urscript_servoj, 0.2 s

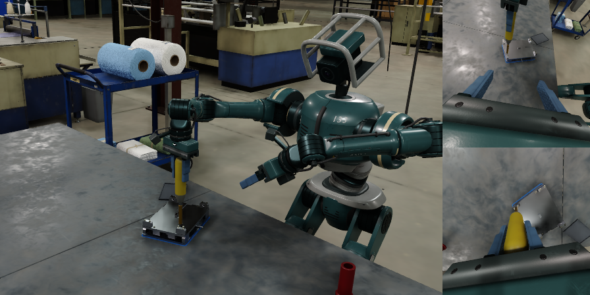R joints 95 29 -78 67 -92 105 37, 570 -203 240, 0 0 -100, 1 -100 0, 34. L joints -63 142 65 88 156 -52 -63, 514 48 296, 1 -78 -63, -100 -2 0, 90. Torso joints 330. Base. Camera 1440 791 816, -68 -65 -34, -70 72 3
servoj([1.6510, 0.5117, -1.3569, 1.1653, -1.6054, 1.8302, 0.6459]) # right
rq_move(176) # right
servoj([-1.1025, 2.4833, 1.1350, 1.5288, 2.7144, -0.9049, -1.1027]) # left
rq_move(46) # left
set_torso([0.330])
set_base([0.000, 0.000, 0.0000])

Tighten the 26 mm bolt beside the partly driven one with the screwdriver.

servoj([1.6462, 0.5074, -1.3546, 1.1885, -1.6005, 1.8292, 0.6736]) # right
rq_move(255) # right
servoj([-1.1021, 2.4829, 1.1348, 1.5299, 2.7141, -0.9042, -1.1024]) # left
